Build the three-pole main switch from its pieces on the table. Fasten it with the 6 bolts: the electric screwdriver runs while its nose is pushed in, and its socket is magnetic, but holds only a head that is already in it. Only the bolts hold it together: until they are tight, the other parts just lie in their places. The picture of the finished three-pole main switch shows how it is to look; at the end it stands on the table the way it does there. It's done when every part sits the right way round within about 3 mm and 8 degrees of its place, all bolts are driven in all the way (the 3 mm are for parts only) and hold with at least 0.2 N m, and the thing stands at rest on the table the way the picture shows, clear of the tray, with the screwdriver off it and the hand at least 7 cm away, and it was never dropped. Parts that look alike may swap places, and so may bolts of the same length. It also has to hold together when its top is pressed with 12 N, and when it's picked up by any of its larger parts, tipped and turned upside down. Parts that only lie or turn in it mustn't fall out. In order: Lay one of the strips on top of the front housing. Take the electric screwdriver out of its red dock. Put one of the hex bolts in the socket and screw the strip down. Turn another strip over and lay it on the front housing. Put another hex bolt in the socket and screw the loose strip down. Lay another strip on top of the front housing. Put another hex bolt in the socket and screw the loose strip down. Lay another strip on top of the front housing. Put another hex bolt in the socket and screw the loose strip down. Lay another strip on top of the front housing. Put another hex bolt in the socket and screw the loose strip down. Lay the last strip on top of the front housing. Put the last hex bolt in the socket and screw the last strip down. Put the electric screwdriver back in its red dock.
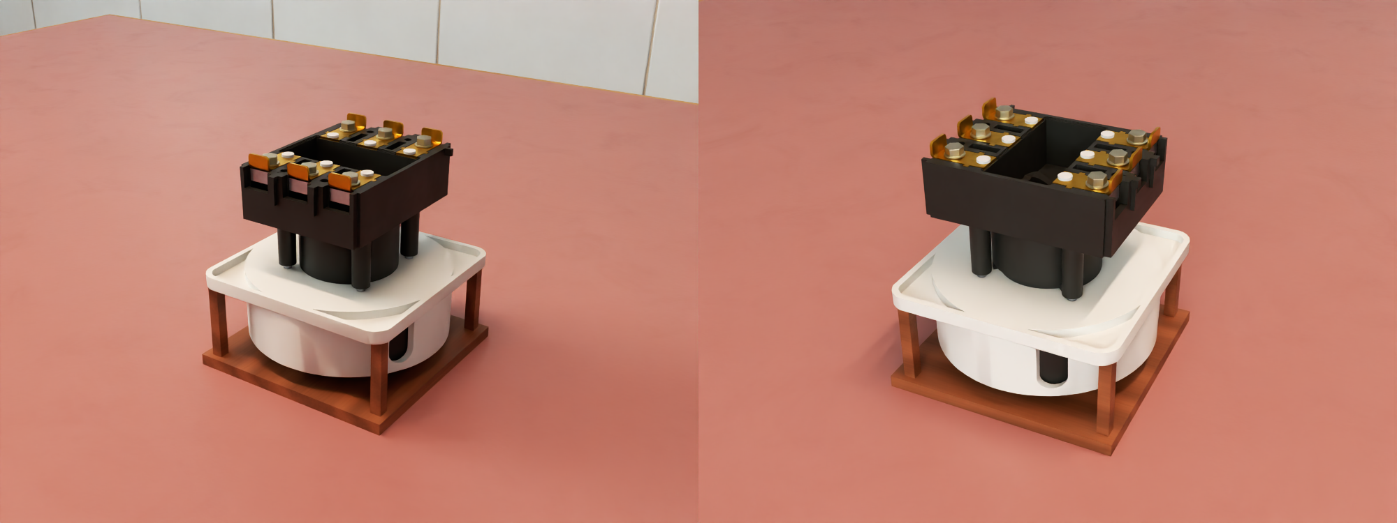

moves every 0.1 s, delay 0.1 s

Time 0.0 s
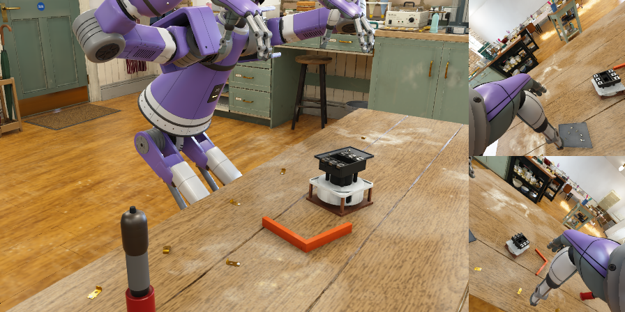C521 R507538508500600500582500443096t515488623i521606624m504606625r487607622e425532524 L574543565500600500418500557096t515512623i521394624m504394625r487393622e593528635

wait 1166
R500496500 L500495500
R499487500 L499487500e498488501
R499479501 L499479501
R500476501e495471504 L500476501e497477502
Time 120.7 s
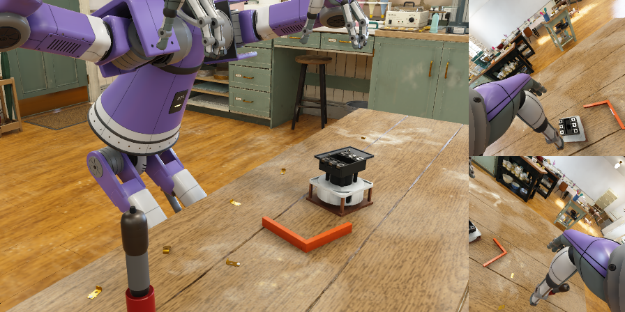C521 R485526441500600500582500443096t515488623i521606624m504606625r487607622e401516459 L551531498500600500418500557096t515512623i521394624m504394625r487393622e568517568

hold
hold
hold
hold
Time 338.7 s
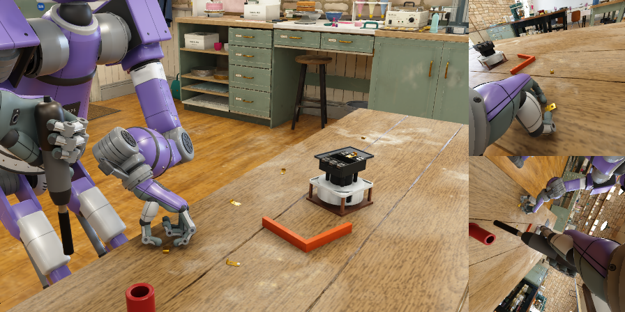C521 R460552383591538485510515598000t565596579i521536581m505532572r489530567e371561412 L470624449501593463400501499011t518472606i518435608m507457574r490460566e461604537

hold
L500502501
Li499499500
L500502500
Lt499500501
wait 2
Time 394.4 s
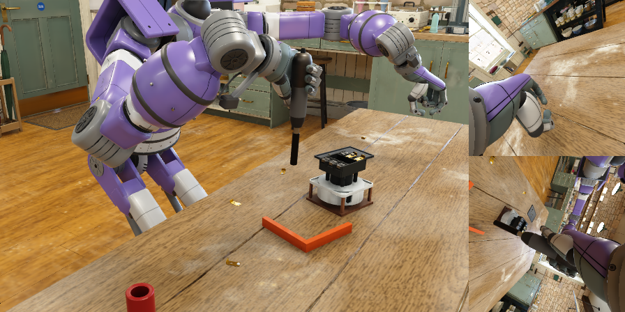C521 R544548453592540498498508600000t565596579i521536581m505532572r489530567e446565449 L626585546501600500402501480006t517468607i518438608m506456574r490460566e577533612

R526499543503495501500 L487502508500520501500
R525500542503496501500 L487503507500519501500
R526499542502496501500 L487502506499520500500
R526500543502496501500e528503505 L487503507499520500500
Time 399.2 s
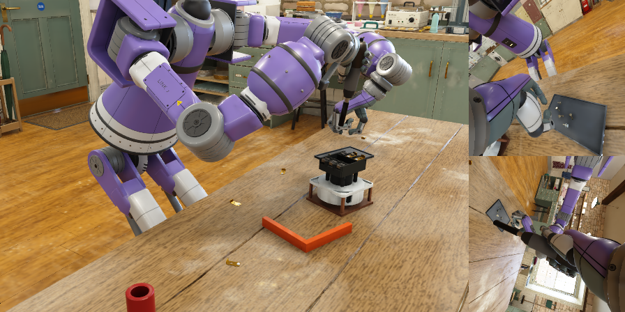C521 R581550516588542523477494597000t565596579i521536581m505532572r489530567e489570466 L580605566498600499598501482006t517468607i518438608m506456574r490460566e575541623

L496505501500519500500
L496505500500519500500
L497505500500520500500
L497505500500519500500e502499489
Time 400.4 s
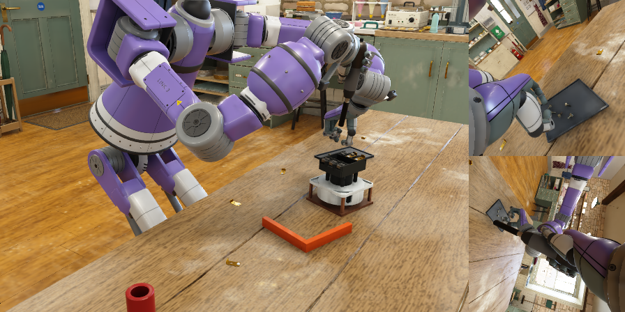C521 R581551515588542523477494597000t565596579i521536581m505532572r489530567e489570466 L576612567498600501550502413006t517468607i518438608m506456574r490460566e577543610

L499508500500508500500e501496494
L499508501500504501500
hold
hold
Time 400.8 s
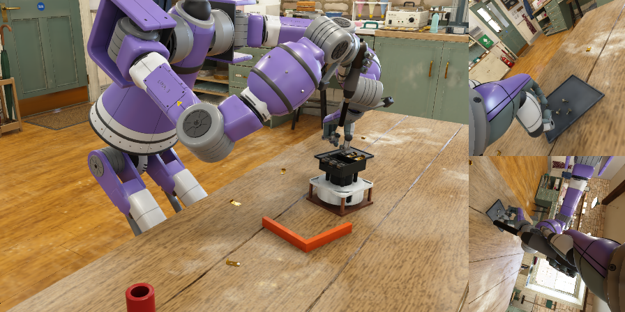C521 R581550515588542523477494597000t565596579i521536581m505532572r489530567e489571466 L576615567499600501540502408006t517468607i518438608m506456574r490460566e578542608

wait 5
L501502500500499499500t500504500i499497500
L503508501500498499500
L505512502500497500500
L505514502500497500500i500499500
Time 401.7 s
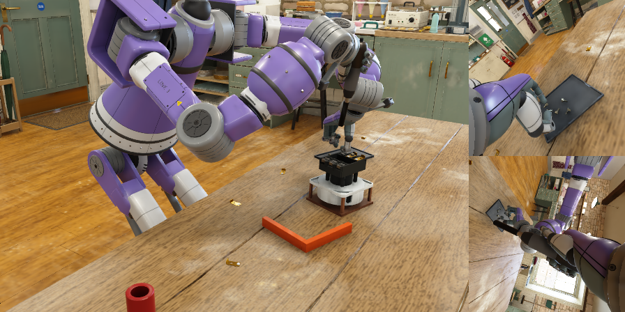C521 R581550516588542523477494597000t565596579i521536581m505532572r489530567e489570466 L576617567499600501541502409010t517471607i518436608m506456574r490460566e578542608

L504514502
L502512501500499500500
L501509501
L501506501
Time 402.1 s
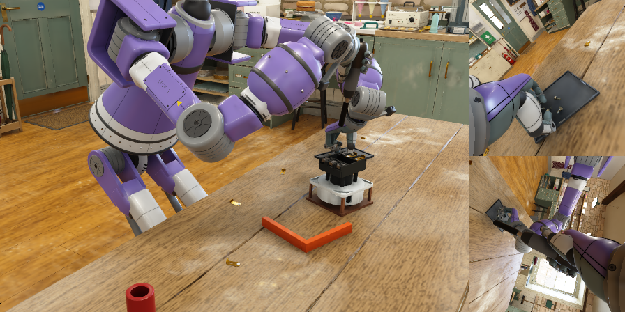C521 R581550516588542523477494597000t565596579i521536581m505532572r489530567e489570466 L578623568499600502544502410011t517472607i518435608m506456574r490460566e577545607

L501504500
L500502500
hold
L500502500
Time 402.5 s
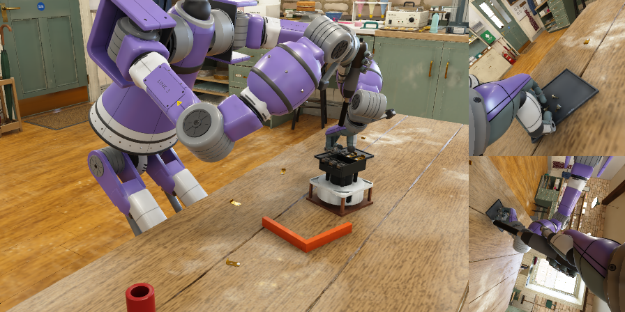C521 R581550516588542523477494597000t565596579i521536581m505532572r489530567e489570466 L578624568499600501544501410011t517471606i518435608m506456574r490460566e577546607

L500502500500500500500
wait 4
L500503500
hold
hold
Lt500499500
Lt500497499i500503499m500500499r500500499
Lt501495498i501505498m500500497r500500497
Lt501495498i501505498
Lt501495499m500500497r500500497
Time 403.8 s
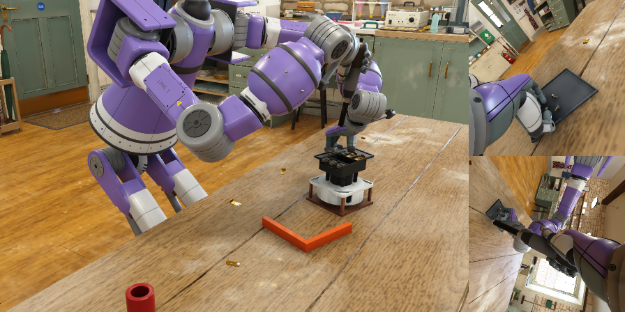C521 R581550515588542523477494597000t565596579i521536581m505532572r489530567e489571466 L578624567500600501544501410007t517469605i518438607m506456573r490460564e577546607

Li500502500m500500497r500500497
L500500500500500500500t500497500i500502500m500500497
Lt500497500i500502500m500500497r500499497
Lt500497500i500503500m500500497
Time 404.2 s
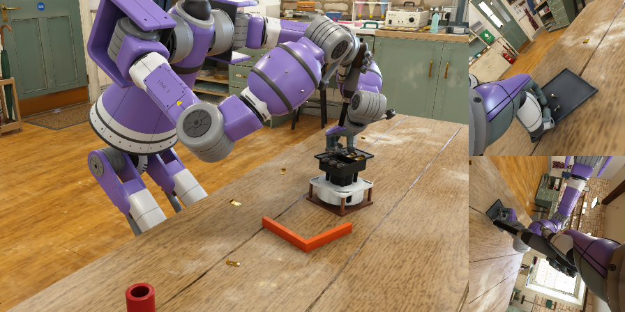C521 R581550515588542523477494597000t565596579i521536581m505532572r489530567e489571466 L578624567500600501544501410001t518465604i519441606m506456569r490460561e577546607

Lt500497499m500500497r500499497
Lt500497499i500502500m500500497
Lt500500501i500500501m500499498r500499498
Lt500499500i500502500
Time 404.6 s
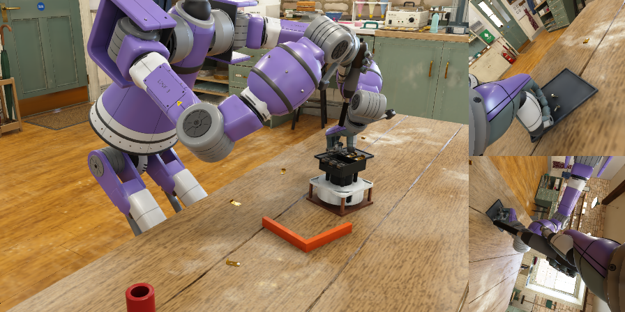C521 R581550516588542523477494597000t565596579i521536581m505532572r489530567e489570466 L578625567500600501544501410000t518461604i519444606m507456565r490458557e577546607

L499501501t500498500i500503500m500499499
L499501501501500501500t500497499r500499500
Lt500497499i500503499
L500502500500500500500t500496499
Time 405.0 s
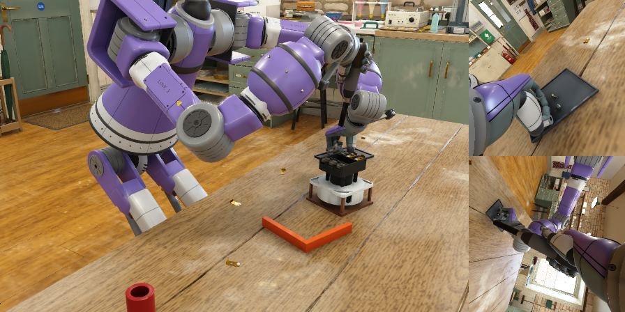C521 R581550516588542523477494597000t565596579i521536581m505532572r489530567e489570466 L578624568499600501544501410000t518461605i519446606m507455563r490457556e577546607

hold
hold
hold
Lt501491496i502508496m500500501r500501501
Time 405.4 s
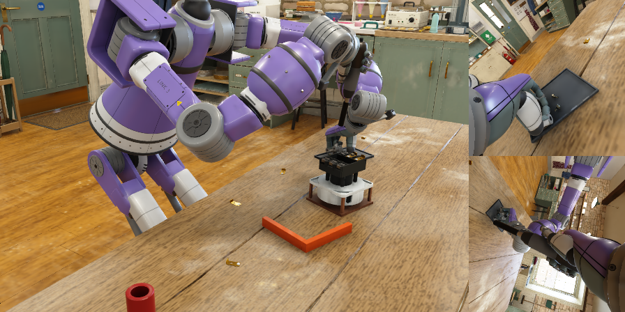C521 R581550516588542523477494597000t565596579i521536581m505532572r489530567e489570466 L578625568499600501544502410000t518460605i519446606m507455563r490457556e577546607

Lt502485491i503514492
Lt502483489i503516489
Lt503483488i503517488m500500499r500499499
hold
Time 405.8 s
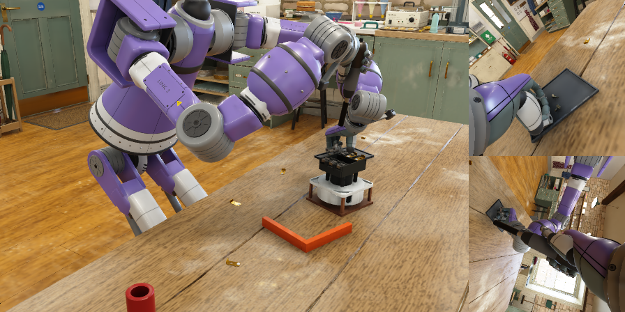C521 R581550516588542523477494597000t565596579i521536581m505532572r489530567e489571466 L578624568499600501544502410000t518459605i519446607m507455564r490458557e577546607

Li504517489
hold
Lt503482488
L500499500
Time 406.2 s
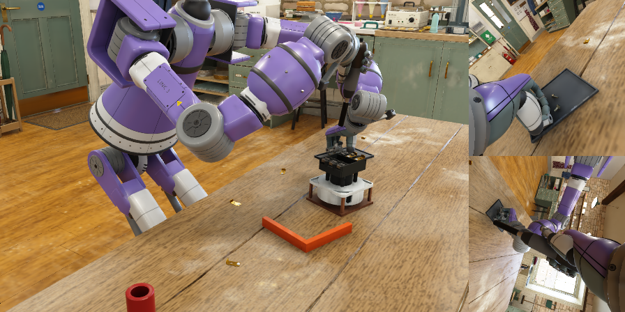C521 R581550516588542523477494597000t565596579i521536581m505532572r489530567e489571466 L578624568499600501544502410000t518459605i519446606m507455563r490457556e577546607

L499496500
L500494500
L500493500
L500495500i504516488
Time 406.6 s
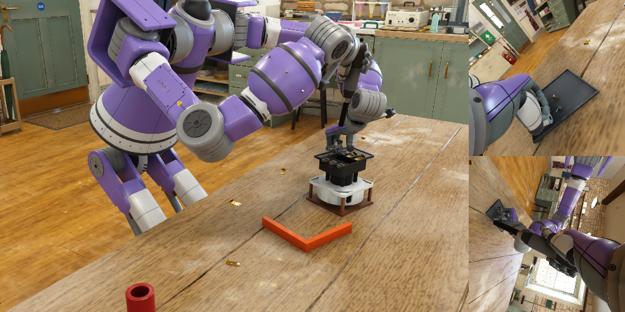C521 R581550515588542523477494597000t565596579i521536581m505532572r489530567e489571466 L578623568499600501544501410000t518459605i519446607m507455563r490457556e577546607

hold
hold
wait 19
R499499501 L500499500
R497495505 L500493498500499500500
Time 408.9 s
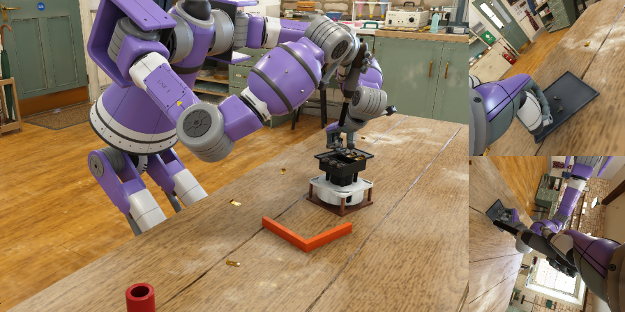C521 R581550516588542523477494597000t565596579i521536581m505532572r489530567e489570466 L578622568499600501544502410000t518459605i519446607m507455563r490457556e577545608

R494489512 L500487496500496500500
R490482521 L500488494500491500500
R489478529 L501494493500485500500
R493479536 L501497492500482501500
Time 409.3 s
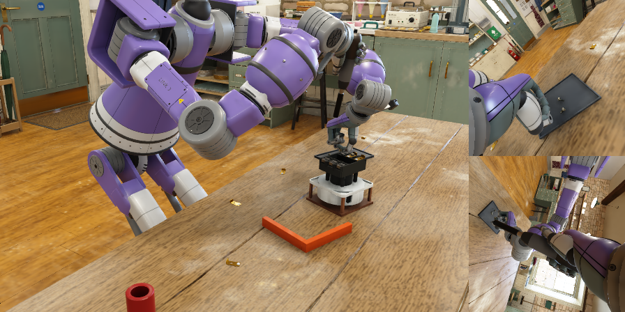C521 R578545522588542523478494597000t565596579i521536581m505532572r489530567e490569466 L578618565499600501553501415000t518459605i519446607m507455563r490457556e577544608

R500485538 L501498492500481501500
R512501532 L501498493499481500500e500499500
R524517522501499500500e512498510 L502498493499481501500
R530528511 L502497492498481502500
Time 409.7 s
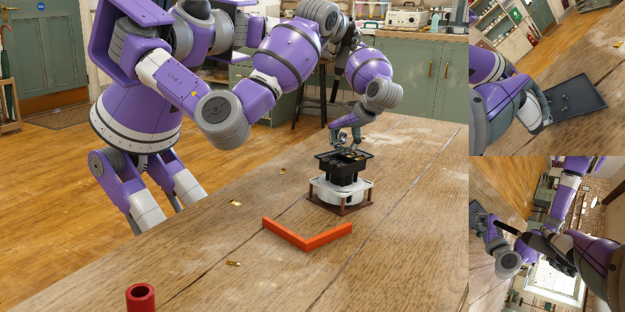C521 R581542537588542523477494597000t565596579i521536581m505532572r489530567e497566470 L579617562498600500575502433000t518459605i519446607m507455563r490457556e577545607

R531531503 L501496493497482502500i504516489
R530532500 L502495493495482502500
R526530498 L502496494494482503500
R518524498e502506508 L501496494493483504500t503482487e498499514
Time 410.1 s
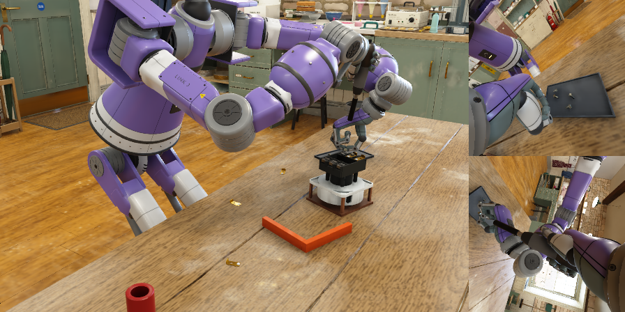C521 R594555539588542524476494597000t565596579i521536581m505532572r489530567e500569476 L580615559495600494590502456000t518459605i519446607m507455563r490457556e577545610

R511517499 L501495494491483504500
R504508500 L501495495489485504500
L501496496487486504500
L501495496485487504500
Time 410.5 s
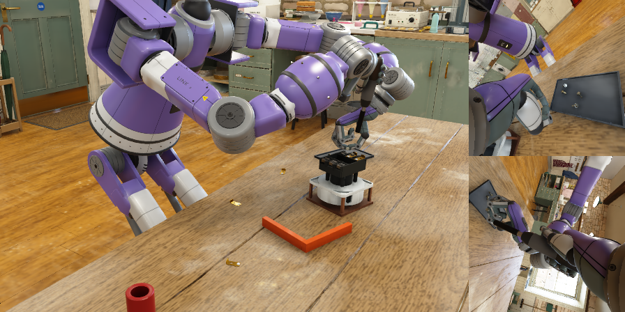C521 R598562538588542524476494597000t565596579i521536581m505532572r489530567e501571479 L580613556492597479598503478000t518459605i519446607m507455563r490457556e576546617

L500495496485488503500
L500496497484489502500
L500496497483490502500
R500499500 L500496498483491502500
